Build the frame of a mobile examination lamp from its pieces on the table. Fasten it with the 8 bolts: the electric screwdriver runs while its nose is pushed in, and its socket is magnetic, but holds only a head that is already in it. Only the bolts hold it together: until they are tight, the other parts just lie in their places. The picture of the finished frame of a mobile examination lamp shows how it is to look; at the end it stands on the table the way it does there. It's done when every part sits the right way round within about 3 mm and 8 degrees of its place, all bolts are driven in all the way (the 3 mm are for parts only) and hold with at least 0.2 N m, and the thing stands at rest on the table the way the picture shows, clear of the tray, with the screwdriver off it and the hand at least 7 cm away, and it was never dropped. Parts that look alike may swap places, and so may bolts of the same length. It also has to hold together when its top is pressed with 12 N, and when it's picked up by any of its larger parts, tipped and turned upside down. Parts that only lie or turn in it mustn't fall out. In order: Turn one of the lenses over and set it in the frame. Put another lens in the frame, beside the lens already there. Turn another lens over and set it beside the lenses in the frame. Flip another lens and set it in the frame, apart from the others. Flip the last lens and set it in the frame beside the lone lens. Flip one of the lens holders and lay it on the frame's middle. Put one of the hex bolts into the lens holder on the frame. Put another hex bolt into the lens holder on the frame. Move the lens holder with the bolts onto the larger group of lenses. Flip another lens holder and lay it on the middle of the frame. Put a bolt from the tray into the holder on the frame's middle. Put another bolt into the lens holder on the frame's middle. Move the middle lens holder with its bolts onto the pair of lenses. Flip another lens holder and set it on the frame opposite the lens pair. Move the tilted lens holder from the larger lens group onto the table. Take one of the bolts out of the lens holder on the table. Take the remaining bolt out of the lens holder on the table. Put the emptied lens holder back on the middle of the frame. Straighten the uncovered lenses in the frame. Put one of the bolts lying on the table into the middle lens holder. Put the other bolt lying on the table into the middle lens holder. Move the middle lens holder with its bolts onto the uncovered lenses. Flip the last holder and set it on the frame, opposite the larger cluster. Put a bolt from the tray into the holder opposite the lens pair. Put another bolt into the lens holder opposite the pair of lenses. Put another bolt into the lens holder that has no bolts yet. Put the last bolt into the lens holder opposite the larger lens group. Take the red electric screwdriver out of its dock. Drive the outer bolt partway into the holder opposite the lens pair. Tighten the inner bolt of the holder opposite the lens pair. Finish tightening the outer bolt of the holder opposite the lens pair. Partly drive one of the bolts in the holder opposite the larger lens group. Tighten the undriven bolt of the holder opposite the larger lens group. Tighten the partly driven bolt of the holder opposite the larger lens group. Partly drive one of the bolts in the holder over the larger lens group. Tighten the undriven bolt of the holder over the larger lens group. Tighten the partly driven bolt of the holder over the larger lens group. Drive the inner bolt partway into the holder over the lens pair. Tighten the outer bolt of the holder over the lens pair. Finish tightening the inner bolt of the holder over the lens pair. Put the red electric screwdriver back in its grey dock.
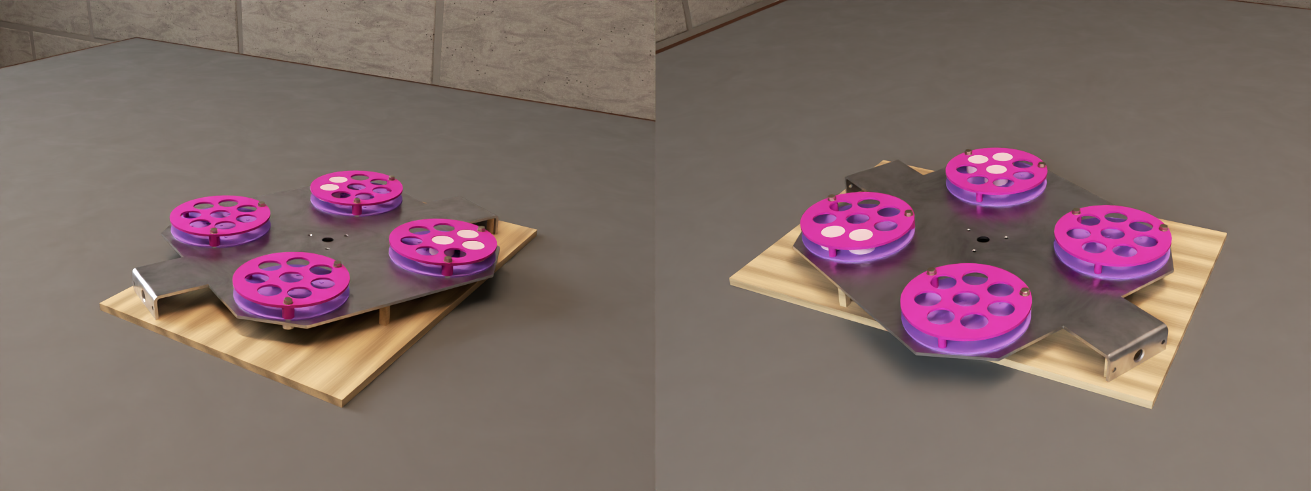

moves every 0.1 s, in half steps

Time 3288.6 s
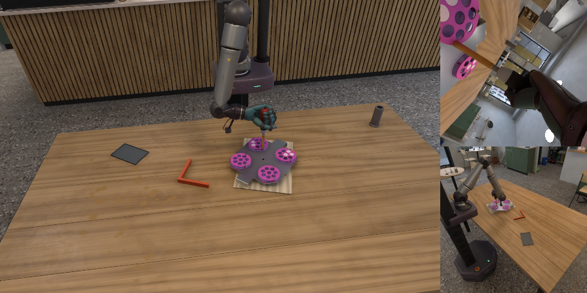C539 R547676496572516432568504573000t536562603i519535572m506534571r491531566l478531561e511581535

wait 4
Rr499510485
Ri501511484
hold
R498502501
hold
hold
hold
